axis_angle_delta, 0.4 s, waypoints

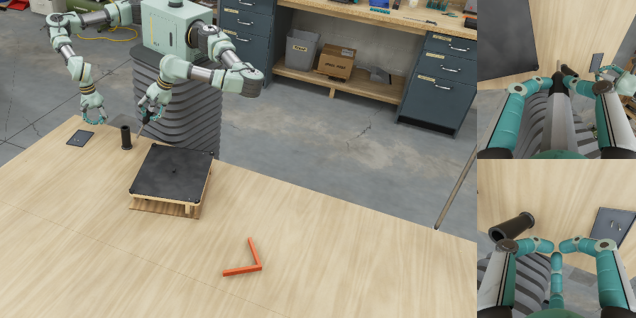R 456 -32 109, -9 19 -98, 3 -98 -19, 10, tips 0 -13 133, 11 6 133, -11 7 133. L 411 237 253, 19 -35 -92, 82 -46 34, 22, tips 0 19 145, 12 -8 146, -19 -12 146. Base. Camera 1358 1321 1162, -65 -45 -61, -61 79 8

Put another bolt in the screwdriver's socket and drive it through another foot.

right position: 2.2 -3.0 -1.9; rotation: -0.15 0.13 -0.98 44.0; gripper: 1.1; thumb: 0.0 0.0 0.0; index: 0.0 0.0 0.0; middle: 0.0 0.0 0.0
left position: -2.2 -1.0 0.8; rotation: 0.77 0.48 0.42 23.0; gripper: 0.7; thumb: -0.1 -1.3 -0.6; index: -2.3 0.8 -1.5; middle: 2.6 1.6 -1.7
base: 0.0 0.0 0.0
